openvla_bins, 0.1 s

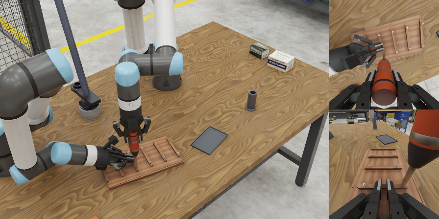R -144 192 1516, 80 14 58, 41 57 -71, 10. L -113 101 1399, 3 79 62, 98 -13 13, 37. Camera 1140, -2 -78 -63

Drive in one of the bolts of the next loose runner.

128 128 128 128 128 128 32 128 128 128 128 128 128 0
